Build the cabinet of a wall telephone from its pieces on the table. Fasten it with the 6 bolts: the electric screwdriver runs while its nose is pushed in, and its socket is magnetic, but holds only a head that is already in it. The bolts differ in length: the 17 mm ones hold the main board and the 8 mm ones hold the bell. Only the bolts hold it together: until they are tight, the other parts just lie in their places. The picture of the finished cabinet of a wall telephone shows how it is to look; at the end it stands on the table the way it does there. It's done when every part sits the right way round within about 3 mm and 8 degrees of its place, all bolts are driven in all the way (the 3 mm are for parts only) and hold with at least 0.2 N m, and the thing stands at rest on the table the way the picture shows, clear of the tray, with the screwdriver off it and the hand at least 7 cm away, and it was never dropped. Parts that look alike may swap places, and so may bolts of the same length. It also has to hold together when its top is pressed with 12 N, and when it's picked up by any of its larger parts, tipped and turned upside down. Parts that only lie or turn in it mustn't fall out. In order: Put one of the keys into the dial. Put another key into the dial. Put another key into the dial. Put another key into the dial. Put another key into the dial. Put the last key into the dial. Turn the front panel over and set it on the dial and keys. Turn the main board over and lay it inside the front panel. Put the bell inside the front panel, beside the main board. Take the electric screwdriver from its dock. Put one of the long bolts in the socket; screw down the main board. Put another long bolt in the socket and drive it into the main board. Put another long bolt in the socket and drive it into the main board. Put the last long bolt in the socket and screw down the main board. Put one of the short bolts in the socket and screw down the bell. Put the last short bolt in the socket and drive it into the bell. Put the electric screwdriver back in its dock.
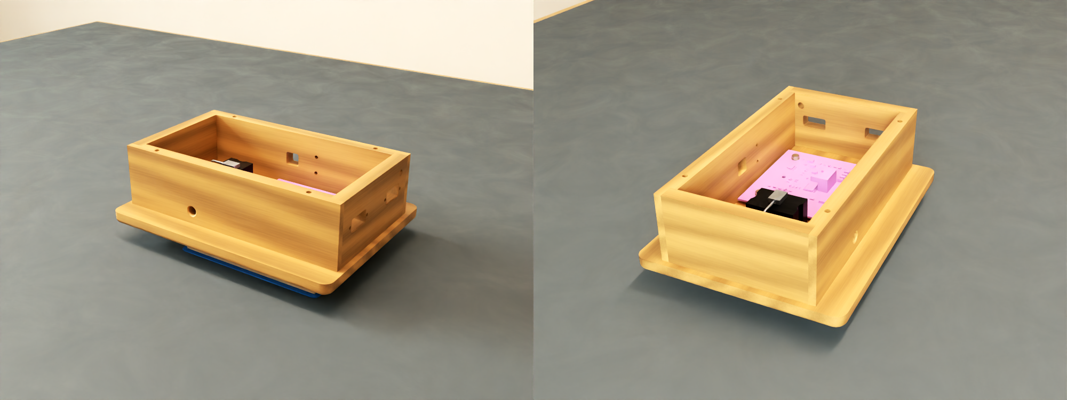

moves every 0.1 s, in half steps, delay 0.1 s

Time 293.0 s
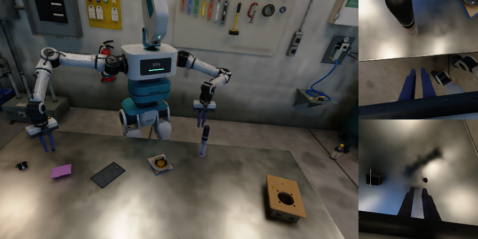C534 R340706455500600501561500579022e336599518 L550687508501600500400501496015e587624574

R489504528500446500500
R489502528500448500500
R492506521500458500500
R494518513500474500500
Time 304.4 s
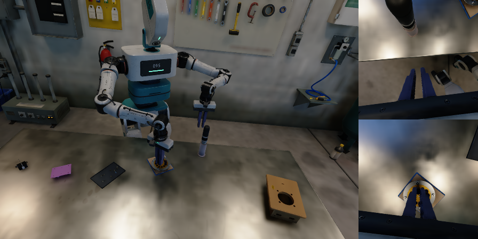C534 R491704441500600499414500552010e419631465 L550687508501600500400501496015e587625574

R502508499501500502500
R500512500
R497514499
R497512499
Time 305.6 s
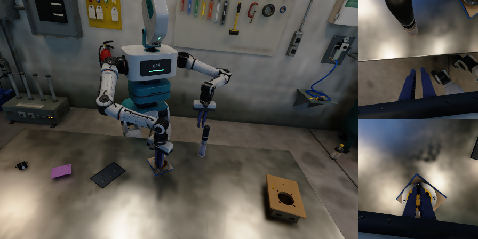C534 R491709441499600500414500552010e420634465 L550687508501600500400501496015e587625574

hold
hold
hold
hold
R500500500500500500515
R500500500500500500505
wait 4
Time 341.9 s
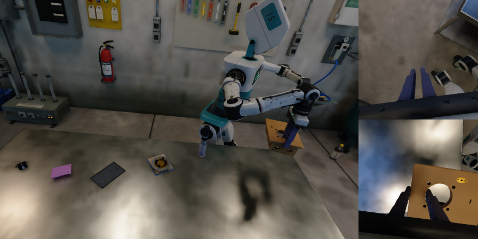C534 R639647433500600499526501597043e570611440 L721687562501600500417501445015e719626637

R502468537 Le500500500
Re503486501
R502496503504500500500
R503496501
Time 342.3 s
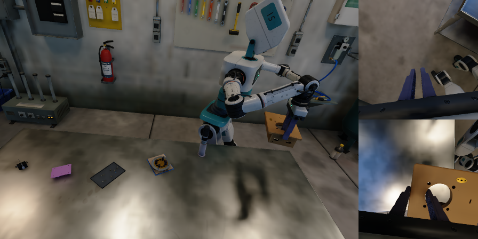C534 R639642439499600499526501597043e571608439 L721687562501600500417501445015e718626637

hold
hold
hold
R504498502 L500500504 B500500507
R516498506503496498500 L501500516500496500500 B500500519
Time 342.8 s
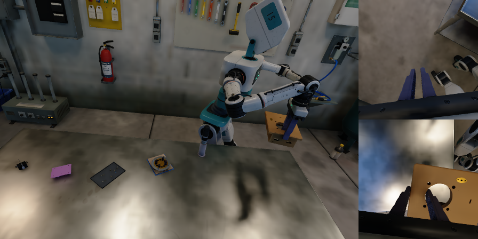C534 R639642439500600500526500597043e571607439 L721687562501600500417501445015e718626637

R536496512503492501500 L503500531500492500500 B500500534
R550496518503490501500 L502500544500490500500 B500500547
R553496523502490499500 L500502548500490500500 B500500557
R544496524502490499500 L496500543500490500500 B500500565
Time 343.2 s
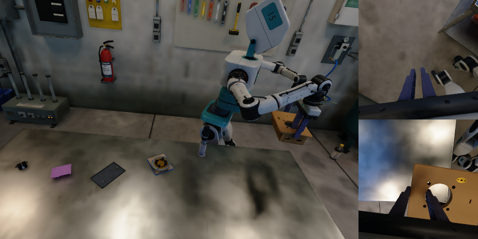C534 R663642447499600501509499600043e600607436 L721687583501600500428501431015e705625661

R535496521502492499500 L495498534500490500500 B500500570
R525498517502494499500e522492505 L495500525 B500500572
R514498510502496499500 L495500515500498500500 B500500570
R502498503 L498500504 B500500565
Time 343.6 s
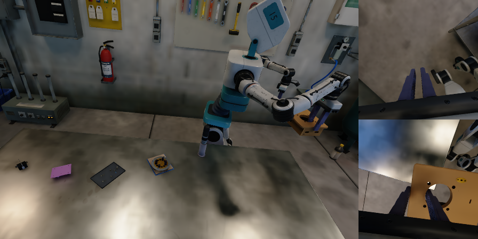C534 R691642465499600501485499599043e628606439 L716686611501600500446501416015e686624680

R491498494502502499500 L502500492 B500500558
R482498483502504499500 L509500480501504502500 B500500548
R474498474503508501500 L513500473500508500500 B500500535
R466498465504510502500 L517500463500510500500 B500500521
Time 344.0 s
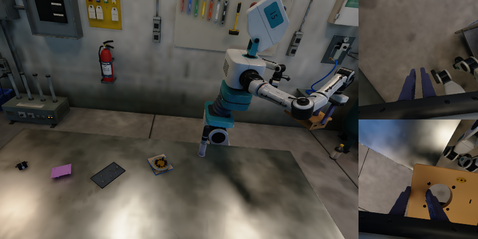C534 R708642482500600500468500595043e650606445 L708687629501600500462501408015e667624693

R461496458503510501500 L521498458500512500500
R462498460503510501500 L521498458500512500500 B496500500
R469498470503510501500 L516500469500508500500 B490500499
R480496484 L508500483500504500500 B484500500
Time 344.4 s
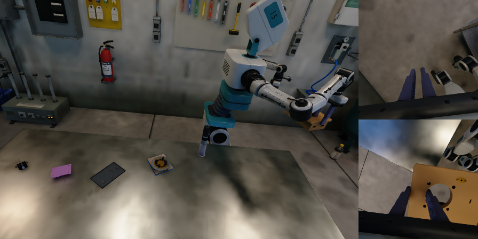C534 R704642477500600500472499596043e645607442 L710687624500600500457500410015e669626688

R490494495501502502500 L503498493 B478500500
B473500500
B467500500
B462500500
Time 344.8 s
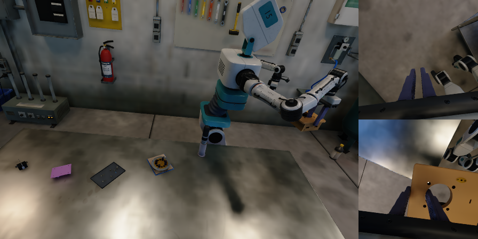C534 R692642475499600500475500597043e633607441 L702687622500600500455500411015e662626686

B457500500
B452500500
B448500500
B444500500
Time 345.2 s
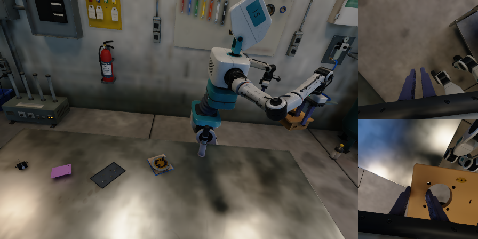C534 R671642475499600500475500597043e608607441 L681687622500600500455500411015e638626686

B440500500
B437500500
B434500500
B432500499
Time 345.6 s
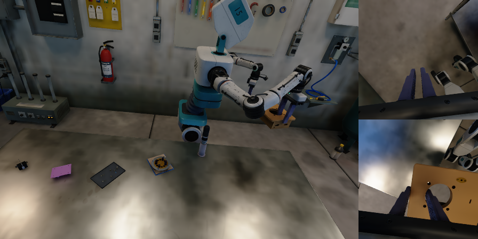C534 R647642475499600500475500597043e588607441 L658687622500600500455500411015e618626686

B430500499
R500498500 B429500500
B427500500
B427500500
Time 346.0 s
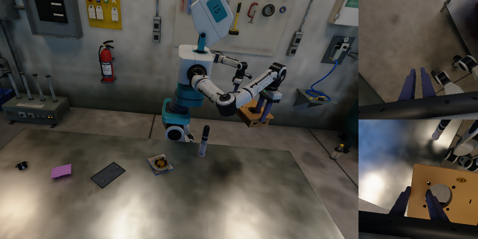C534 R613642474499600500475500597043e549607441 L623687622500600500455500411015e579626686

B427500500
B428500500
B429500500
B430500500
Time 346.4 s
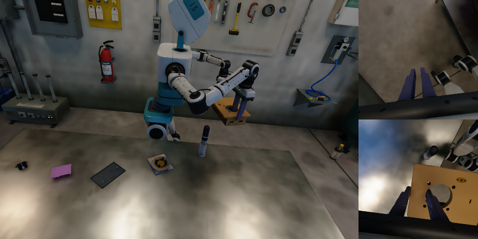C534 R580642474499600500475500597043e517607441 L591687622500600500455500411015e547626686

B432500500
B435500500
L500500500 B438500499
B441500499
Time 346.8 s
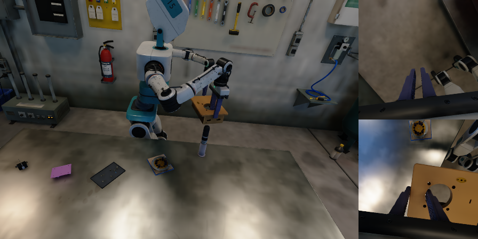C534 R551642474499600500475500597043e488607441 L561686621500600500455500411015e518626686

B445500500
B449500500
B453500500
B458500500
